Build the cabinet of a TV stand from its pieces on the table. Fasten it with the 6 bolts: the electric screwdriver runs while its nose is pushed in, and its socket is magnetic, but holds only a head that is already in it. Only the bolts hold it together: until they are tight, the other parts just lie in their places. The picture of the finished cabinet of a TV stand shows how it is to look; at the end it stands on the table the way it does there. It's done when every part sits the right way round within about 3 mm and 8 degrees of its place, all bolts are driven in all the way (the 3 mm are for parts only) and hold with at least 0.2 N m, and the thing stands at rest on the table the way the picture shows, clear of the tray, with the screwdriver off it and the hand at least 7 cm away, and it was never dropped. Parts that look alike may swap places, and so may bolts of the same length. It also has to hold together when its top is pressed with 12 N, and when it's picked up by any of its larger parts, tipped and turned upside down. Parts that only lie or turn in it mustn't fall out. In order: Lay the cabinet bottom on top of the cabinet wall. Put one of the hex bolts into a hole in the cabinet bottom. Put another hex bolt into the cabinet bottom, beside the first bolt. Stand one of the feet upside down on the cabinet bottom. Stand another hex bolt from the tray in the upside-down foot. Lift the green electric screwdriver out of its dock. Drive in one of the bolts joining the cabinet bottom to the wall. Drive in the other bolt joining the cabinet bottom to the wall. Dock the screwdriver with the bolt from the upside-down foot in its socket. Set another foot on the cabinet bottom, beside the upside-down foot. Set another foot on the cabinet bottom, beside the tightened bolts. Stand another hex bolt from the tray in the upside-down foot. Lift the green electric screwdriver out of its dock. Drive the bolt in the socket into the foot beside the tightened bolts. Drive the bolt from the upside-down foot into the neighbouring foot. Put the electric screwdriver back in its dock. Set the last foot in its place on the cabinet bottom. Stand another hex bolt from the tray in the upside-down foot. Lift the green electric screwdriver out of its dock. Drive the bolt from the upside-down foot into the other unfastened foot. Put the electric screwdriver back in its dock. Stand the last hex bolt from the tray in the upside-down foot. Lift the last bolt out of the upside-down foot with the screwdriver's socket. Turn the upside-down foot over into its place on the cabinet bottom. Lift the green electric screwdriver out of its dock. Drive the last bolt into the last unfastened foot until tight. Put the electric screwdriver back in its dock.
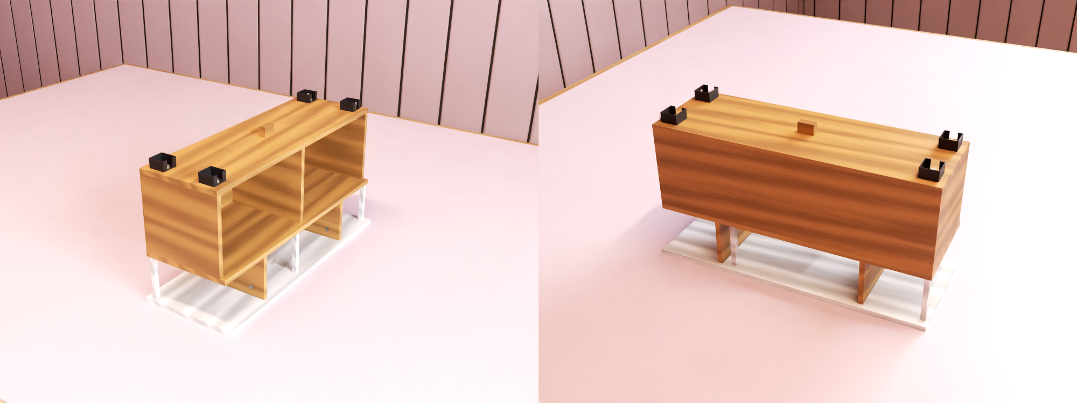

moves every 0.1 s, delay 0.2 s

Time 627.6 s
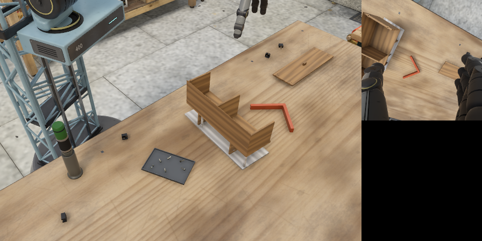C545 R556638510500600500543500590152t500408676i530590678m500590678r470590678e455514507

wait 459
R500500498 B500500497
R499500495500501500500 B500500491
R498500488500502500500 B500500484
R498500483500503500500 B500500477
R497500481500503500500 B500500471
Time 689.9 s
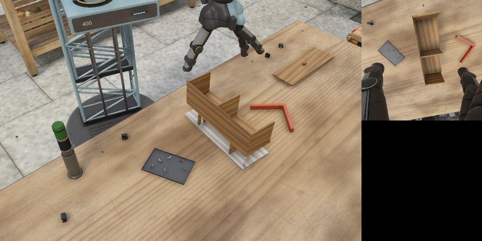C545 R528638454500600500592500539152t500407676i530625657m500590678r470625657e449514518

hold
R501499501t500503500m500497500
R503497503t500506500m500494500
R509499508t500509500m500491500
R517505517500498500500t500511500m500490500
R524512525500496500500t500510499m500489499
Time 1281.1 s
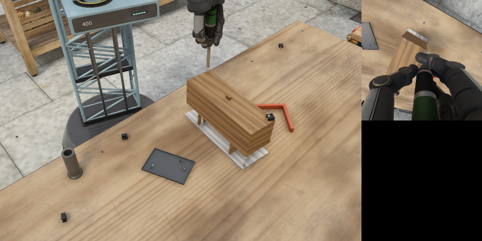C545 R522645490513599493545500589023t500481676i530496674m500528678r470500677e437503542

R499502501
R499501501
hold
hold
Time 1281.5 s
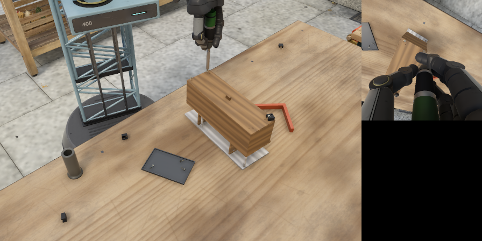C545 R522647490513599493545501589023t500481676i530496674m500528678r470500677e438503541

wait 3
Rr500499500
hold
hold
Rr500498499
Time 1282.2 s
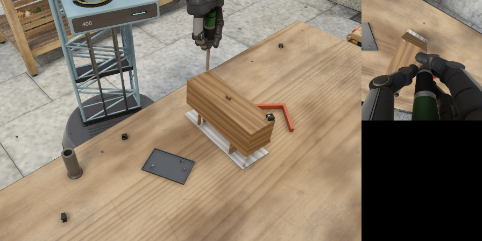C545 R522647490513599493545500589023t500481676i530496674m500528678r470501677e438503541

hold
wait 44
R500500500
hold
R500501499
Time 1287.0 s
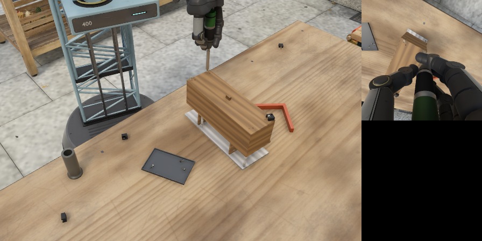C545 R522647490513599493545501589023t500481676i530496674m500528678r470500677e438503541

R500501499
hold
R500501500
hold
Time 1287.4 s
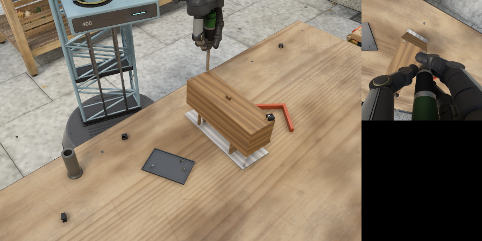C545 R522647490513599493545500589023t500481676i530496674m500528678r470500677e438503540

R499501500
hold
hold
hold
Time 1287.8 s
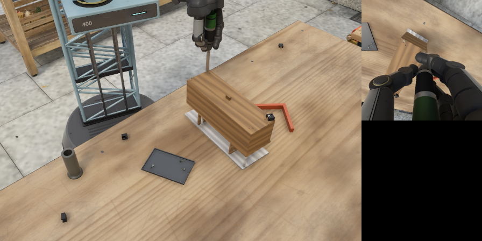C545 R522648490513599493545501589023t500481676i530496674m500528678r470500677e438503540

hold
hold
hold
hold
